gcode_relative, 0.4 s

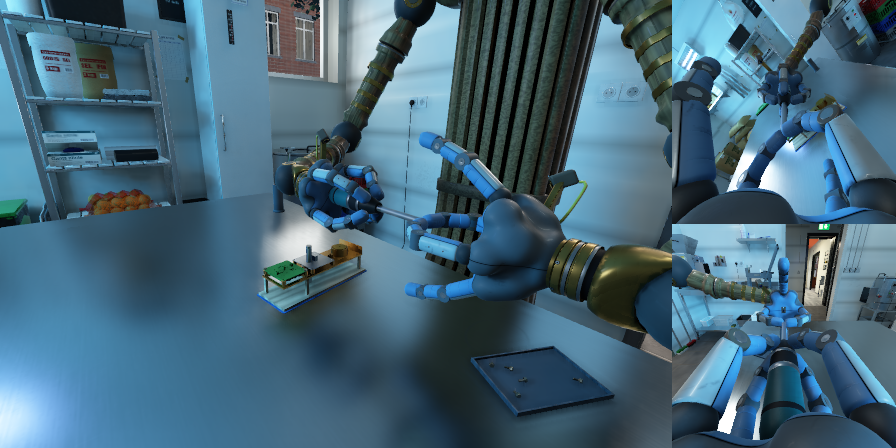R 582 128 207, 0 100 -1, 71 -1 -71, 25, tips 0 -21 178, 21 0 178, 0 23 178, -23 -1 178. L 581 243 206, 0 -100 0, -100 0 0, 0, tips 0 9 162, 116 0 177, -2 -10 162, -116 0 177. Base. Camera 945 519 345, -57 -76 -32, -80 60 1

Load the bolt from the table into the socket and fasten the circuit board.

T1 G91 G1 X0.0 Y0.0 Z0.0 A0.0 B0.0 C0.0 S10.0
T1 M100 (thumb) 0.0 0.0 -1.0
T1 M100 (index) 0.9 0.9 0.0
T1 M100 (ring) 0.3 0.0 -1.1
T2 G91 G1 X-0.6 Y9.0 Z0.3
T2 M100 (thumb) 0.0 0.1 0.9
T2 M100 (middle) 1.1 -0.6 0.8
